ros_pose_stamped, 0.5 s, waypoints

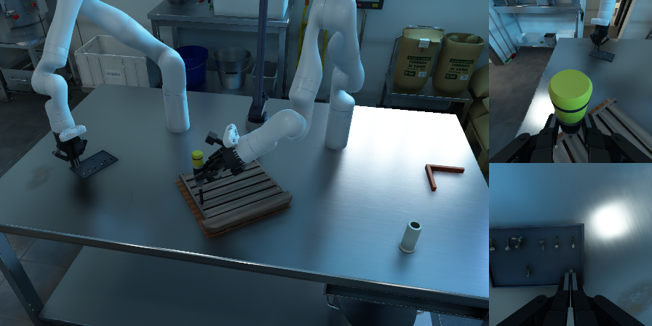R 402 -612 34, 0 0 -100, 86 -50 0, 1. L 545 -76 176, 6 -81 -59, -100 -7 0, 31. Camera 1415 218 914, -78 -15 -61, -19 98 0
right_pose: {position: {x: 0.4024, y: -0.6119, z: 0.0342}, orientation: {x: 0.867, y: 0.498, z: -0.001, w: 0.001}}
right_gripper: {position: 0.0014}
left_pose: {position: {x: 0.5447, y: -0.0762, z: 0.1757}, orientation: {x: 0.652, y: -0.607, z: 0.334, w: 0.308}}
left_gripper: {position: 0.0314}

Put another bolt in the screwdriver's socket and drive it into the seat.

right_pose: {position: {x: 0.4043, y: -0.6071, z: 0.0831}, orientation: {x: 0.862, y: 0.506, z: 0.011, w: -0.018}}
right_gripper: {position: 0.0000}
left_pose: {position: {x: 0.5439, y: -0.0766, z: 0.1720}, orientation: {x: 0.652, y: -0.607, z: 0.334, w: 0.309}}
left_gripper: {position: 0.0004}
